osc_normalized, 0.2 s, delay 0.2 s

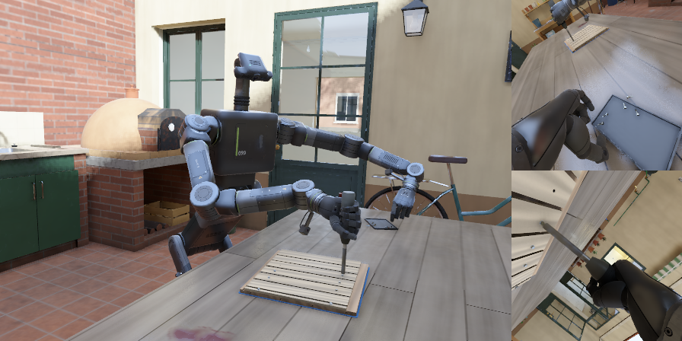R 710 -155 921, 76 -65 -10, 63 76 -15, 0, tips 35 63 103, 20 37 70, 6 35 70, -9 31 65, -21 30 64. L 446 473 794, -21 -6 -98, -37 93 2, 33, tips 15 -14 109, 15 -80 110, 6 -44 74, -10 -40 66, -21 -39 60. Base. Camera 1284 -923 1198, -77 62 -14, 62 78 3

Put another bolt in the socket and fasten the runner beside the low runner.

[0.000, 0.000, 0.000, 0.000, 0.000, 0.000, 1.00, 0.000, 0.000, 0.000, 0.000, 0.000, 0.000, 0.000, 0.000, 0.000, 0.000, 0.000, 0.000, 0.005, -0.005, -0.006, 0.000, 0.000, 0.000, 0.000, 0.000, 0.000, 0.30, 0.000, 0.000, 0.000, 0.000, 0.000, 0.000, 0.000, 0.000, 0.000, 0.000, 0.000, 0.000, 0.000, 0.000, 0.000, 0.000, 0.000, 0.000]
